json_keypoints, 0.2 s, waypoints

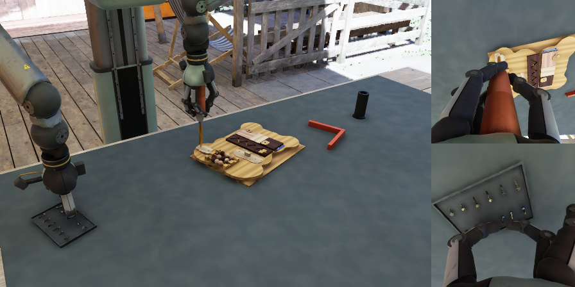R 492 -375 17, -8 0 -100, -100 0 8, 8, tips 0 -14 129, 23 102 129, 0 12 130, -23 103 129. L 408 62 158, 1 5 -100, 0 100 5, 27, tips 0 17 144, 23 -1 146, 0 -28 146, -23 -2 146. Base. Camera 1332 -454 644, -74 45 -50, 52 85 0
{"right": {"points": [501.8, -374.5, 136.5, 505.8, -375.0, 15.8, 477.5, -374.9, 18.2], "thumb": [0.0, -13.8, 128.9], "index": [23.0, 102.4, 128.8], "middle": [0.0, 12.3, 130.4], "ring": [-23.0, 102.6, 129.0]}, "left": {"points": [406.7, 55.1, 277.3, 408.0, 85.1, 158.8, 408.2, 38.2, 156.2], "thumb": [0.0, 16.5, 144.3], "index": [23.0, -1.4, 146.3], "middle": [0.0, -28.2, 146.3], "ring": [-23.0, -2.3, 146.1]}, "base": [0.0, 0.0, 0.000]}

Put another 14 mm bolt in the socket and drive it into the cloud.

{"right": {"points": [501.6, -373.8, 136.6, 505.8, -374.3, 15.9, 477.3, -374.2, 18.3], "thumb": [0.0, -14.0, 129.0], "index": [23.0, 102.1, 129.1], "middle": [0.0, 12.4, 130.3], "ring": [-23.0, 102.7, 128.7]}, "left": {"points": [407.8, 56.5, 278.5, 408.7, 77.3, 159.3, 408.8, 45.3, 158.0], "thumb": [0.0, -2.2, 135.0], "index": [23.0, -1.0, 145.8], "middle": [0.0, -3.5, 137.3], "ring": [-23.0, -0.6, 145.2]}, "base": [0.0, -0.3, 0.000]}
